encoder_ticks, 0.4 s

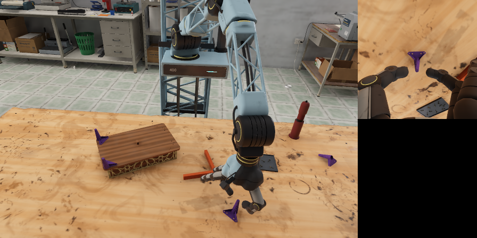R joints -22 57 -11 73 12 51 145, 854 218 61, 0 0 -100, -73 -68 0, 40, tips 0 -33 158, 30 124 157, 0 30 160, -30 125 156. Torso joints 480. Camera 1359 60 702, -83 -6 -56, -8 100 2
1801,2699,1921,2877,2186,2632,3696,40,0,-33,158,30,124,157,0,30,160,-30,125,156,480

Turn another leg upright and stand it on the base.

1805,2707,1935,2889,2178,2602,3650,26,0,-26,158,30,124,158,0,23,160,-30,125,156,480
